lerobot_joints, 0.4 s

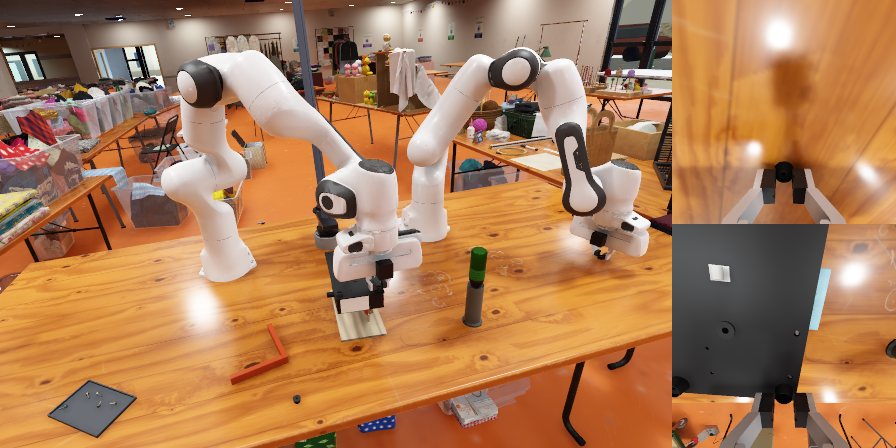R joints 31 21 9 119 -5 40 44, 510 14 152, 0 -1 -100, 0 100 -1, 16. L joints -51 33 1 127 -2 20 -123, 410 770 17, 0 0 -100, 97 26 0, 13. Camera 1190 -217 651, -88 19 -43, 24 97 -7
{"right_j1.pos": 30.8, "right_j2.pos": 20.8, "right_j3.pos": 9.2, "right_j4.pos": 119.5, "right_j5.pos": -5.4, "right_j6.pos": 40.2, "right_j7.pos": 43.8, "right_grip.pos": 20, "left_j1.pos": -51.1, "left_j2.pos": 32.7, "left_j3.pos": 1.4, "left_j4.pos": 126.8, "left_j5.pos": -2.0, "left_j6.pos": 20.4, "left_j7.pos": -123.0, "left_grip.pos": 17}

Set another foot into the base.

{"right_j1.pos": 30.8, "right_j2.pos": 20.8, "right_j3.pos": 9.2, "right_j4.pos": 119.5, "right_j5.pos": -5.4, "right_j6.pos": 40.2, "right_j7.pos": 43.8, "right_grip.pos": 35, "left_j1.pos": -51.1, "left_j2.pos": 32.7, "left_j3.pos": 1.4, "left_j4.pos": 126.8, "left_j5.pos": -2.0, "left_j6.pos": 20.5, "left_j7.pos": -123.0, "left_grip.pos": 12}
